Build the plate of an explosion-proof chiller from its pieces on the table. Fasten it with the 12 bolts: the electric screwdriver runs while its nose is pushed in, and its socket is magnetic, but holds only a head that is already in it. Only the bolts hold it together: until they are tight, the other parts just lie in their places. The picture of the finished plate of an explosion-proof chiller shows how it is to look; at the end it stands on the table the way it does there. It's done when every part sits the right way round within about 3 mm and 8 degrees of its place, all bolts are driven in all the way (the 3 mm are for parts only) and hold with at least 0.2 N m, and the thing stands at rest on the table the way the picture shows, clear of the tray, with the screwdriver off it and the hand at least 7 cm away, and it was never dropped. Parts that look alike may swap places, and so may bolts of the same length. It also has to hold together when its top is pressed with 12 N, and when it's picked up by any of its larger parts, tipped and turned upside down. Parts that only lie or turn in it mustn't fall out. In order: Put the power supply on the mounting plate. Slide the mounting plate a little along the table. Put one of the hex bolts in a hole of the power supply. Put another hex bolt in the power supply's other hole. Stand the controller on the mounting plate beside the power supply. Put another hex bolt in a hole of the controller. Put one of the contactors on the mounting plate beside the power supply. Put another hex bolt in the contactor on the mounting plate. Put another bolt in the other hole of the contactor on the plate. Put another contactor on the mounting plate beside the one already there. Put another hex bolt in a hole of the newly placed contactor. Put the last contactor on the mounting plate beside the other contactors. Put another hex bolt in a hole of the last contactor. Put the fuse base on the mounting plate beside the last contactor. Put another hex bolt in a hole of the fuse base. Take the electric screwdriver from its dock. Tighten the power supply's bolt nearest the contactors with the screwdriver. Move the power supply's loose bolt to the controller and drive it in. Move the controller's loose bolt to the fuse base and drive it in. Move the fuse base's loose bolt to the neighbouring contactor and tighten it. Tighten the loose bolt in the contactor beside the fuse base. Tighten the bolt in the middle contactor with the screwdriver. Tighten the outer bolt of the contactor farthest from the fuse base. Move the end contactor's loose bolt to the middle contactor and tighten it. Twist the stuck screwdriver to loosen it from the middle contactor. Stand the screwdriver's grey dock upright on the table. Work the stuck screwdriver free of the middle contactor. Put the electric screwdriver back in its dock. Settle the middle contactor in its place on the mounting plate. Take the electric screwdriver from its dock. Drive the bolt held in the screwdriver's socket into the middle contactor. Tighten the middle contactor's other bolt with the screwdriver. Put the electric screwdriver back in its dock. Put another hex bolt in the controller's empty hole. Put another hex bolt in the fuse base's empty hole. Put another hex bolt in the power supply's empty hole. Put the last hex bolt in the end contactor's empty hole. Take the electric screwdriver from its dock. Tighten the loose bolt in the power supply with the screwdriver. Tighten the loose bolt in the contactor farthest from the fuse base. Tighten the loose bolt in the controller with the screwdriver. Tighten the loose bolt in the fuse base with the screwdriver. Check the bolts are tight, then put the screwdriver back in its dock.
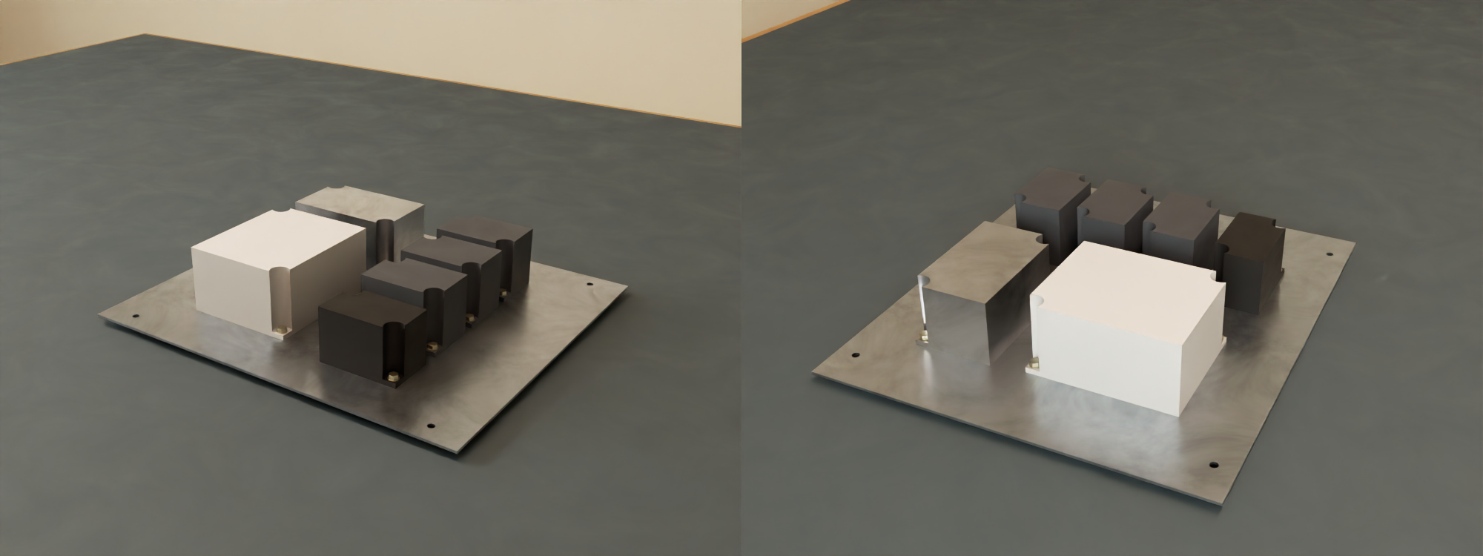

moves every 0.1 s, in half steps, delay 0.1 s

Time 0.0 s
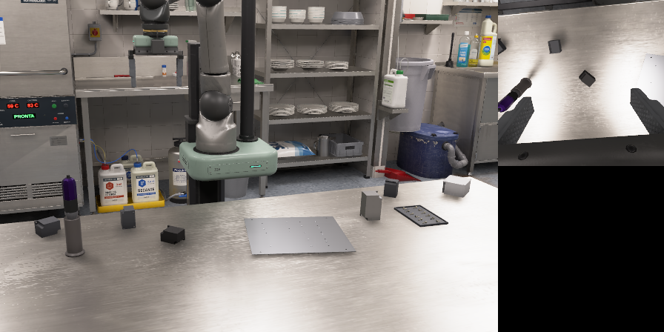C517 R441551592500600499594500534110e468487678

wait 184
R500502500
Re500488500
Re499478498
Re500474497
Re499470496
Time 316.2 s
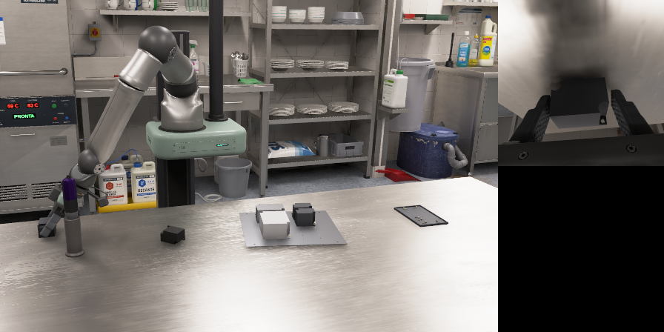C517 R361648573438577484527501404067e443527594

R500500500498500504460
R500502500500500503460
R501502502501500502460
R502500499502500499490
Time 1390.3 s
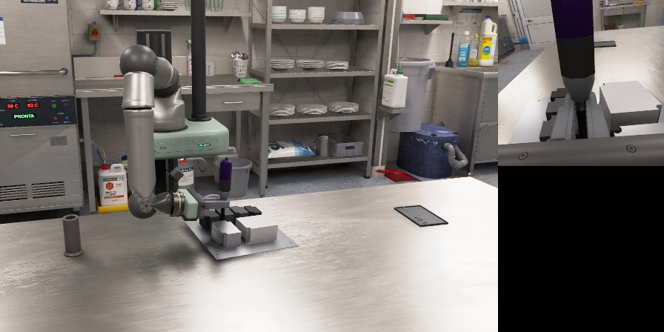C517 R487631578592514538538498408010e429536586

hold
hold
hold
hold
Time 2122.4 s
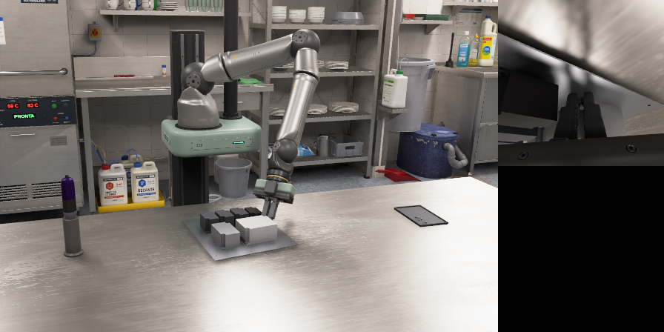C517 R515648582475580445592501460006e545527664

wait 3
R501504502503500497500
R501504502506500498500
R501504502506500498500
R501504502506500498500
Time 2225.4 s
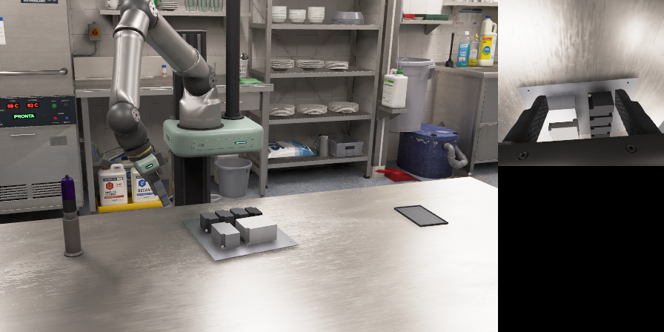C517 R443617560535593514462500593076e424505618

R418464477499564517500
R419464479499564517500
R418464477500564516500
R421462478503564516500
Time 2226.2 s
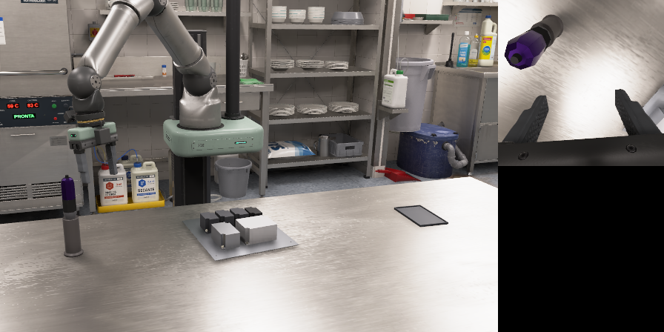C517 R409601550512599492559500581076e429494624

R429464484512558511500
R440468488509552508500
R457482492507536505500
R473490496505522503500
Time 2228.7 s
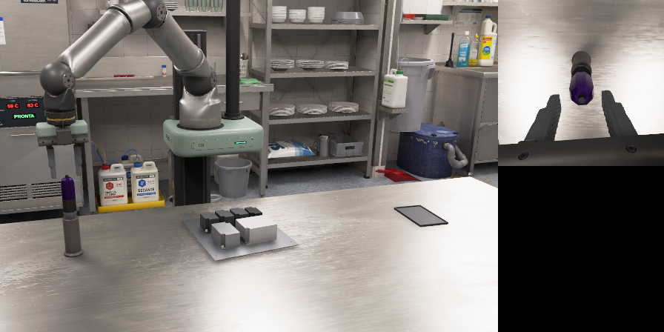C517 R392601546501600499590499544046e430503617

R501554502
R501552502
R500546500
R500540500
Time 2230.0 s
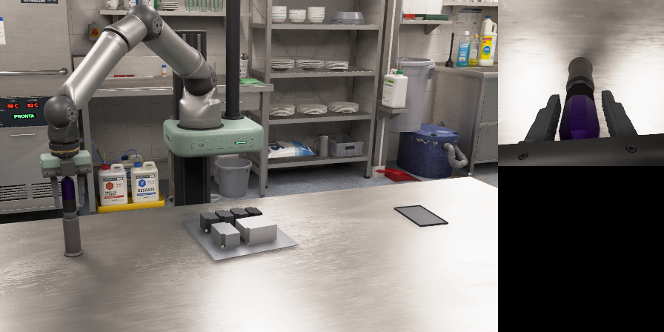C517 R392619546501600499590499544046e428511612

hold
R500500500500500500469
hold
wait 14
R502492499
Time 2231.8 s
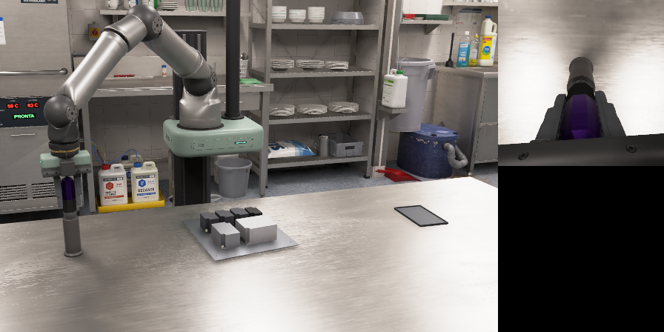C517 R392619546501600499590500544031e428511612

R502480499
R500458500
R498438501
R498424501
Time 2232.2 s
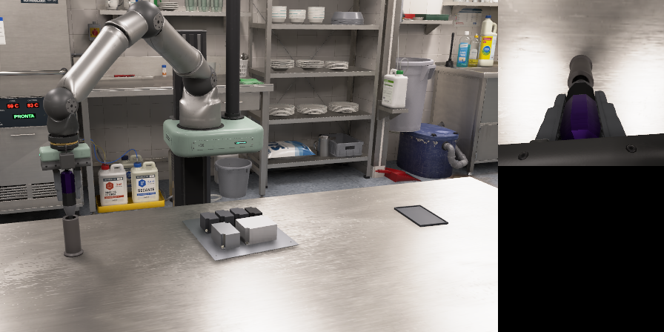C517 R392613546501600499590500544031e428509613

R502416499
R510422502500506500500
R522434508502514499500
R540452513502522499500
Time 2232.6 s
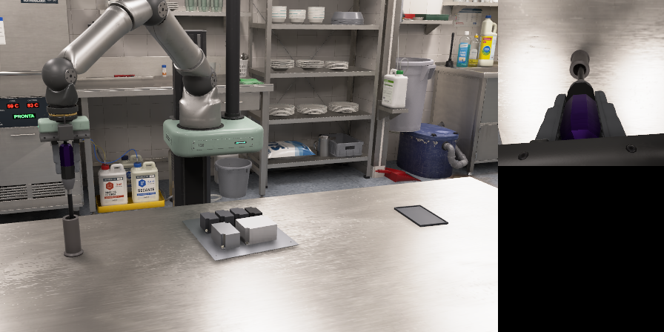C517 R394596546501600499591500541031e431501618

R553468516500530500500e545462517
R550482516500528500500
R536492512500520500500
R518498509500512500500
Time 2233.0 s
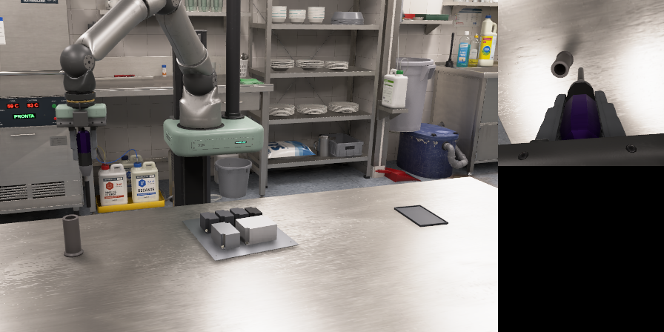C517 R404590549501600498597500522031e439493622

R507498502
hold
hold
hold
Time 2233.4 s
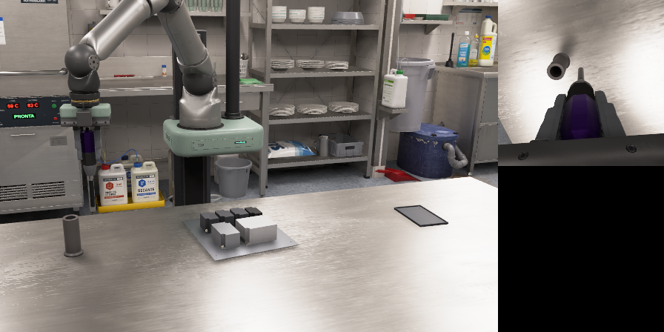C517 R405590549501600498598500519031e441492622

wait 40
R503498500
R516500500500502500500
R531504497502506499500
R553508495503510500500
R572512492503514500500
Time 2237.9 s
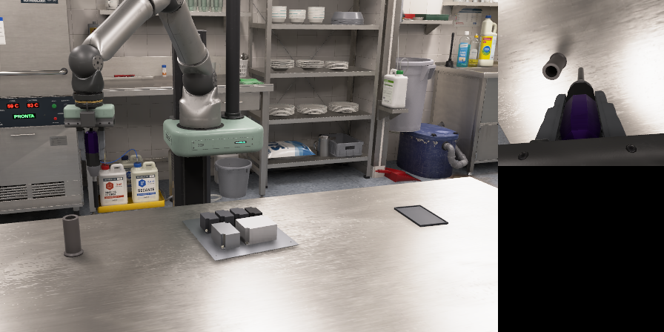C517 R409590549501600499599499517031e442492622

R588512489506516500500
R595512488506518500500
R599514490504520499500
R599512493504520499500
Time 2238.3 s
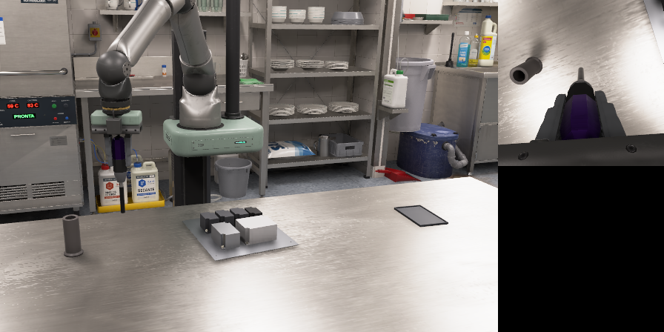C517 R427593546500600502600500504031e452492620

R597512491504518499500
R597514488504518499500
R599514487504518499500
R599516487504518499500
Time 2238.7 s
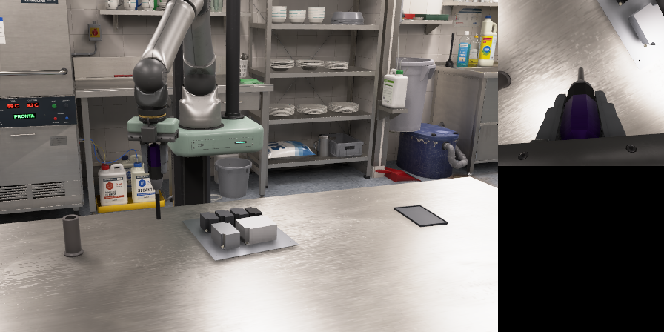C517 R449597544501600505599499489031e463494618

R600514489504520499500
R594514491504520499500
R586514493503516497500
R571512495503512497500
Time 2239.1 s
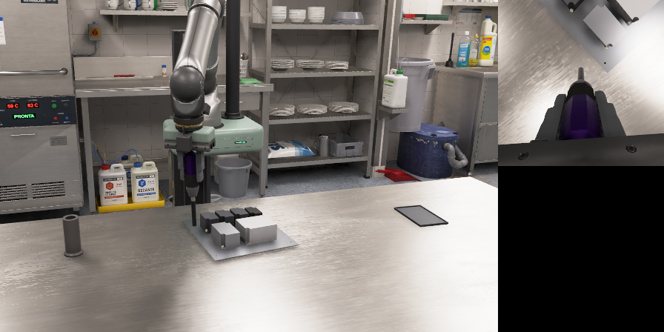C517 R471601541503600508597499474031e473499615

R551506496502510499500
R531504497502506499500
R514500498
hold
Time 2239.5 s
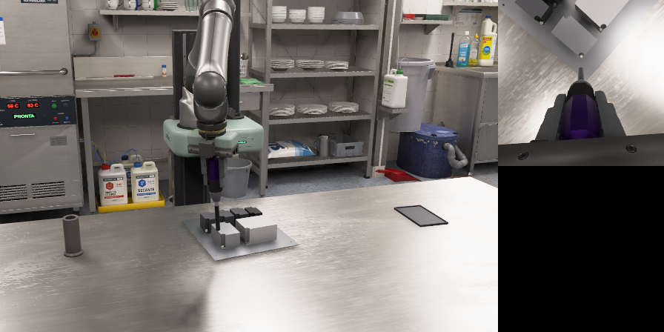C517 R483603539505599510594499467031e478502614

hold
hold
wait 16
R500500500
R502506506
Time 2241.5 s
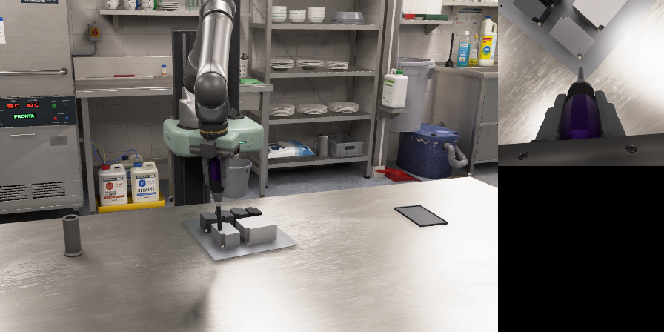C517 R483603539505599510594499467031e478502614

R505516512
R506526516
R507536520
R506540516
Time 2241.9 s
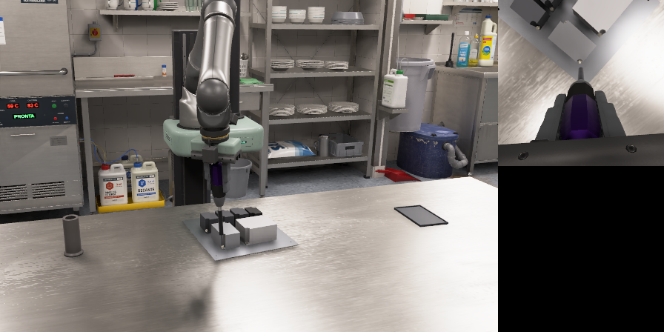C517 R485609543505599510594498467031e479502614

R503538510
R501528507
R501518504
R501510502500498500500
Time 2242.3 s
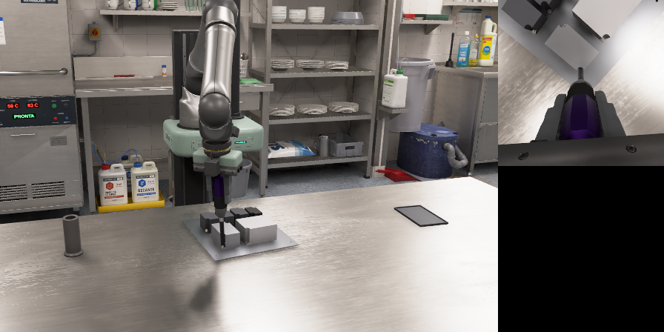C517 R485616545505599510594499467031e480504613

R499504498500494500500
R500502497499486498500
R499502496499480496500
R496502495499470496500
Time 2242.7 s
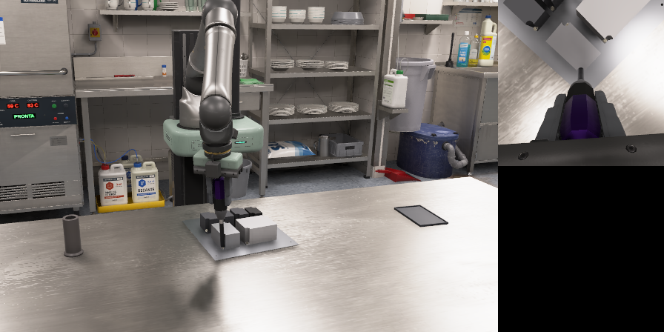C517 R485616544505599510597498475031e480505612

R496502495496458495500
R497500497494438492500
R497502497492420491500e482498500
R497502497492410491500
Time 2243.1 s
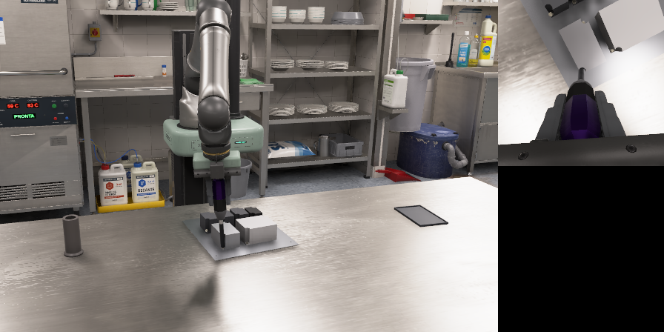C517 R485617545506599511599492514031e476505611

R497502497492408491500
R496502495492408491500
R496502495492408491500
R497500497491412489500
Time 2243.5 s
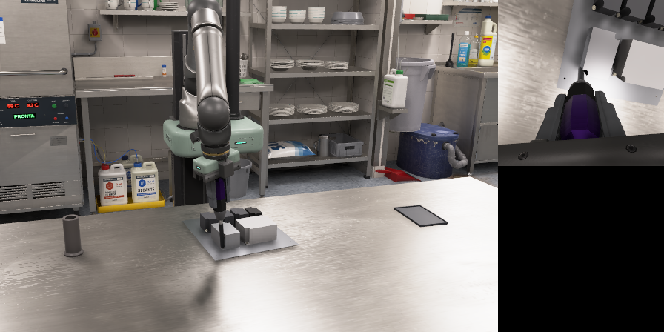C517 R485616546507599513565486575031e470505610

R499500498491418489500
R500500500491422492500
R500500500492426494500
R500500500494432492500
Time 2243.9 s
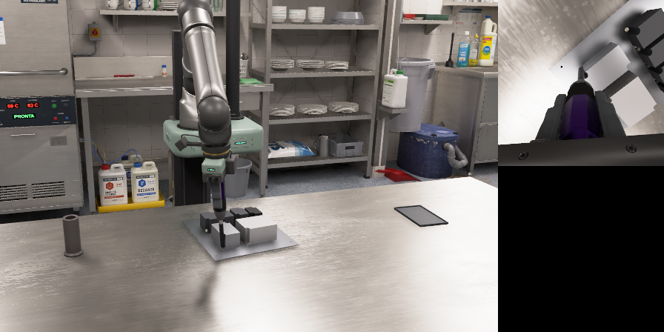C517 R484616548507599513507487599031e463505609

R500500500495440494500
R501500502496456495500
R500500500497474497500
R500498500499488498500
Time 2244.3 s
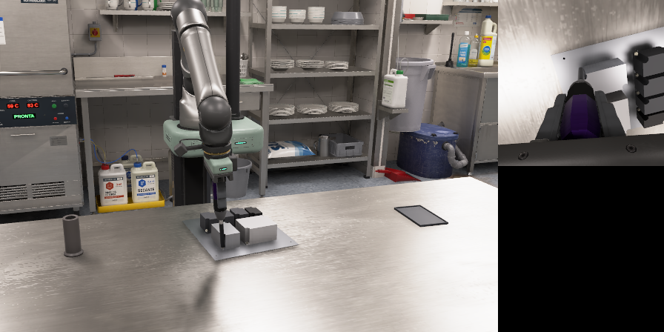C517 R484616548506599513468490594031e459506609

hold
hold
hold
hold
hold
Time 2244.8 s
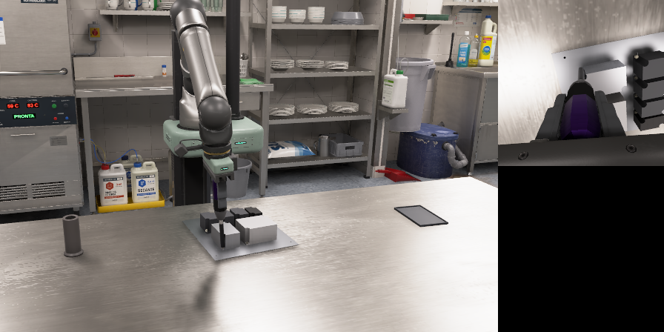C517 R484616548506599513464490593031e459506609

R500498500497500500500
hold
R500500500
R501500502
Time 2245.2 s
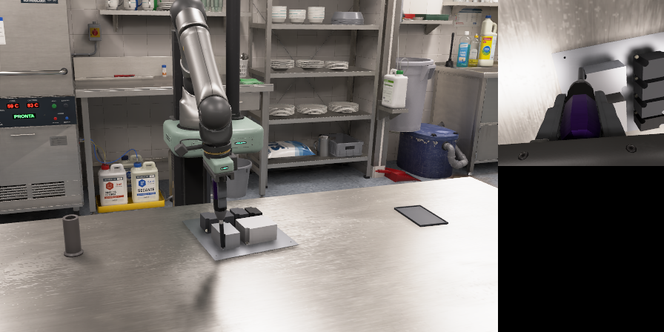C517 R484616549506599512464491593031e459505609

R503502503496500501500
R503504503
hold
R501506502
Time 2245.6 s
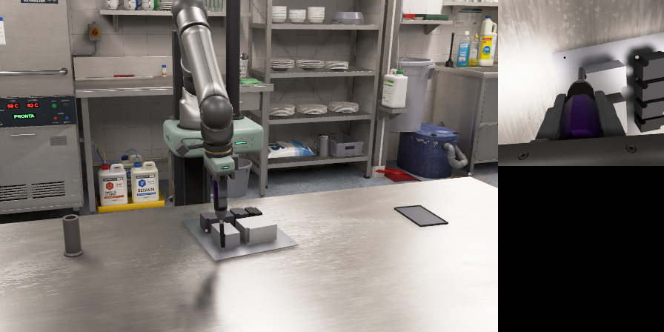C517 R484616549505599511464492593031e459504610

R501508502
hold
R503508500500504500500
R501508502500512500500
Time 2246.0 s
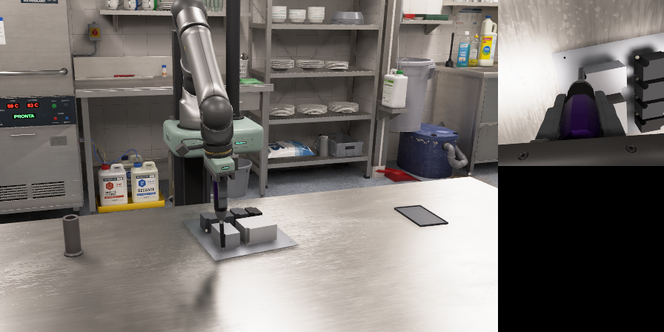C517 R484617549505599511465492593031e459504610

R500508500501522502500
R500508500501530502500
R502508499501536504500
R501508502501540504500
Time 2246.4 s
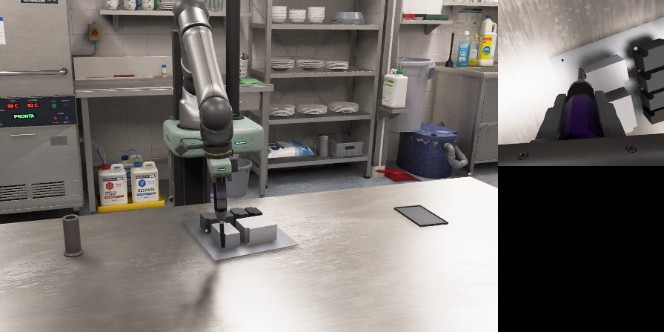C517 R484617549506599511482490598031e461505610

R501508502500540503500
R501508502500540503500
R500508500501540504500
R500508500501540504500
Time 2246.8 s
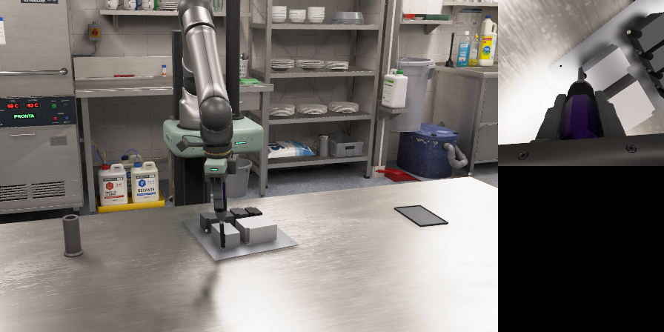C517 R485617549506599510517489598031e464504610

R500508500501540504500
R500508500501538504500
R500508500501538504500
R501508502501540504500
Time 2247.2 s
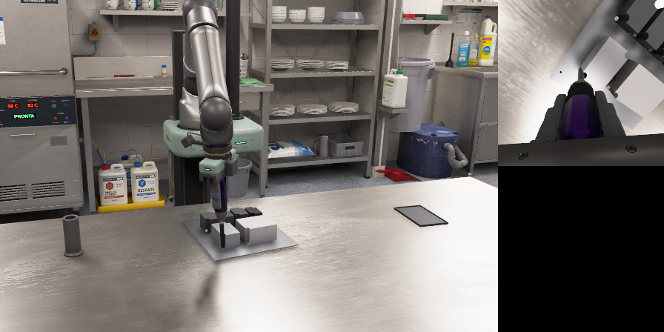C517 R485617548506599510542488590031e466504611

R501508502501540504500
R501508502501540504500
R501508502501540504500
R501508502501540504500
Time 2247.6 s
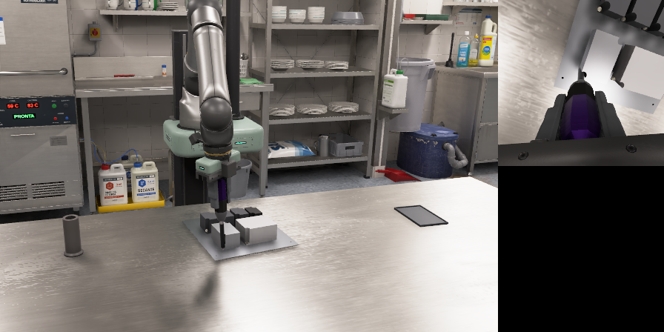C517 R486618548506599509567489573031e470504611

R500508500501540504500
R500508500501540504500
R500508500501540504500
R500510500501538504500
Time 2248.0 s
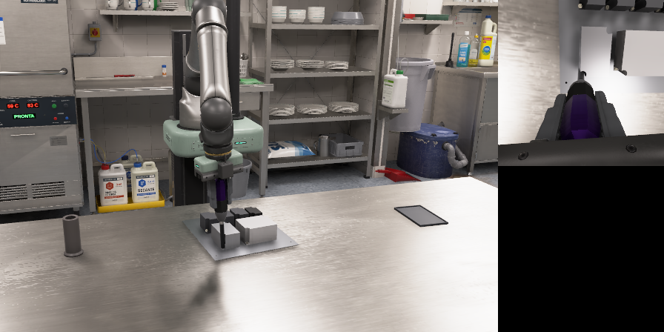C517 R486618547505599509586491550031e473504612

R501510502501538504500
R501508502501540504500
R501508502501540504500
R500510500501540504500
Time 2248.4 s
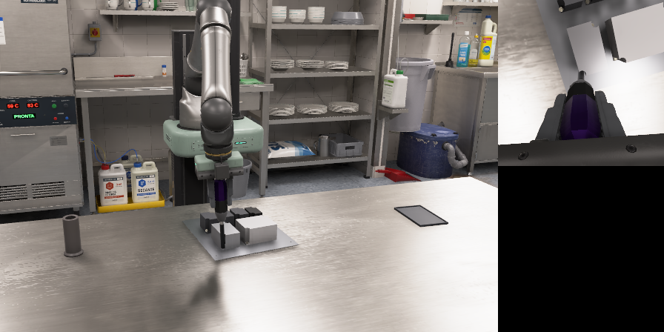C517 R486618547505600508598494518031e476504612

R500510500501540504500
R500510500501540504500
R500508500501540504500
R500510500501538504500
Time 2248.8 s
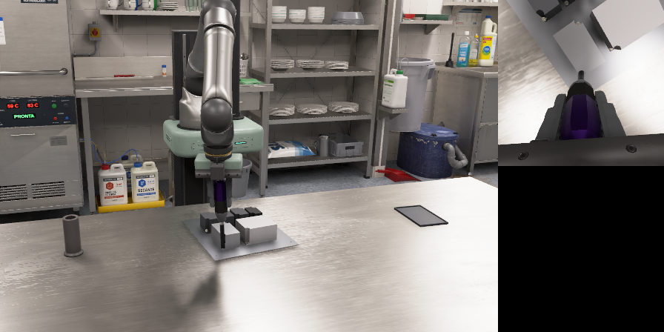C517 R486618546504600508600496492031e479505612

R500510500500534503500
R500508500500528503500
R498508501500522503500
hold
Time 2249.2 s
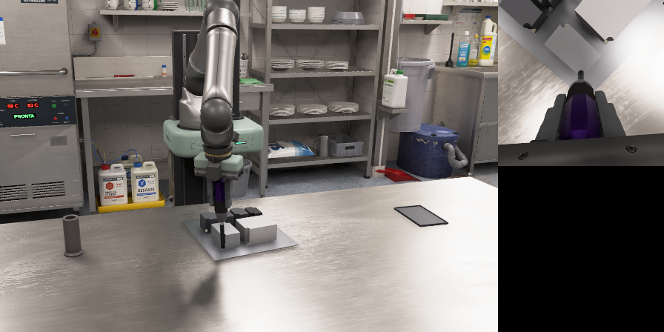C517 R485619546504600508595499468031e481505613

hold
R501508502
hold
hold
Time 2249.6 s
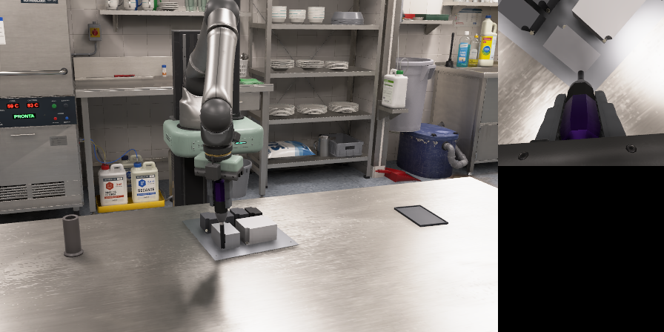C517 R485619546504600508594499467031e481505613

hold
hold
hold
hold
hold
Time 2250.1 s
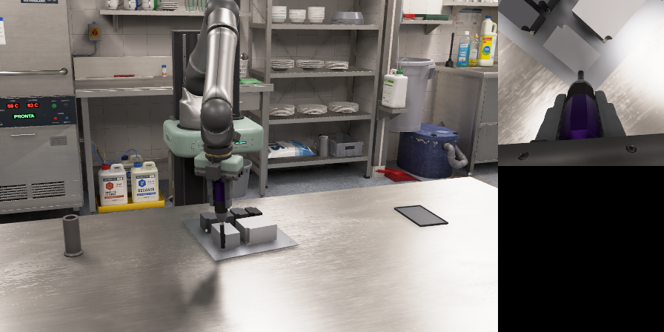C517 R485619546504600508594499467031e481505613

R500508500
R500504500
R499498498
R499492498
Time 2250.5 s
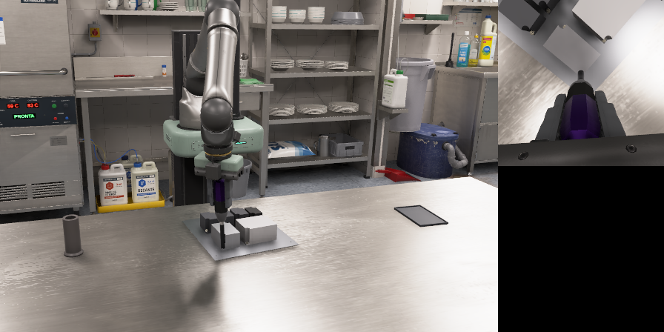C517 R485618545504600508594499467031e481505613

R499490498
R499488498
R499488498
hold
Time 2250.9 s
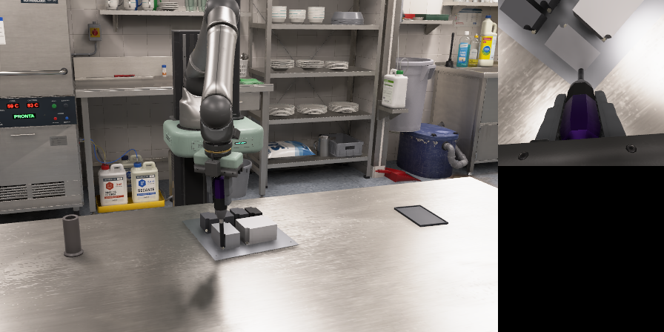C517 R485616545504600508594499467031e481504614

hold
hold
hold
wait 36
R500492500
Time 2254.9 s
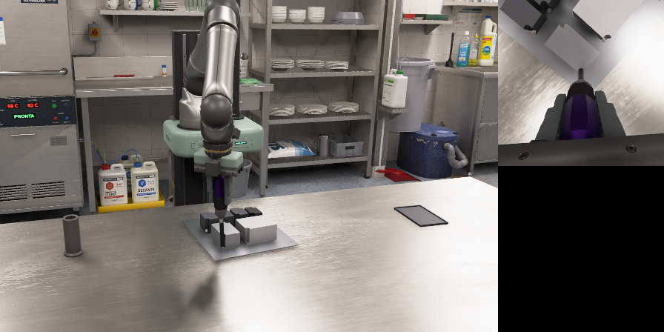C517 R485616545504600508594499467031e481504614

R500482497
R499468496
R498454494
R493450504
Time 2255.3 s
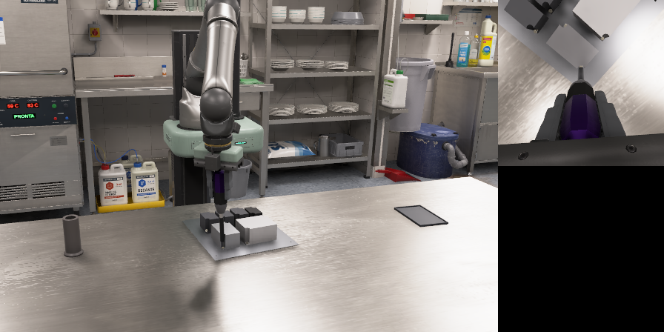C517 R485611545504600508594499467031e481502615

R484456519
R473468539e493462529
R462480558
R459490569
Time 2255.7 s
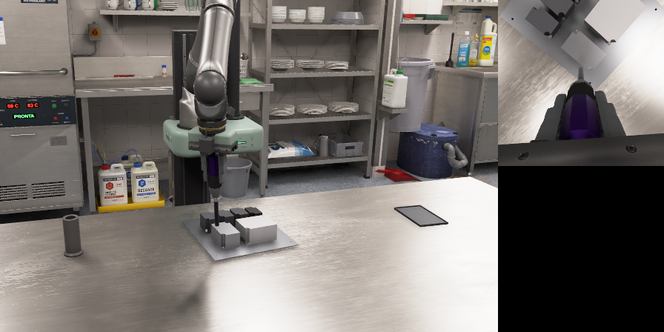C517 R480603551504600507594499467031e479495620

R459498566
R467500551
R480500535
R490498519
